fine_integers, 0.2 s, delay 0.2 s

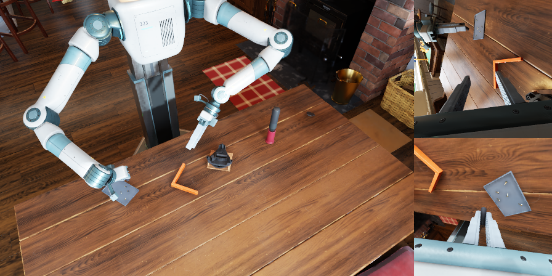R 486 -372 120, -42 35 -83, -28 -93 -25, 13. L 531 -64 196, 24 -71 -66, -52 48 -71, 62. Base. Camera 1318 -408 1220, -58 31 -75, 49 87 -2
48587,-37166,12039,-27191,3114,6890,1294,53053,-6413,19573,9371,-26917,12934,6217,0,0,0

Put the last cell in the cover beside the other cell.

51433,-26067,14188,-22980,8692,9637,43,53349,-9962,19070,6684,-27792,14753,6217,3,-6,-2
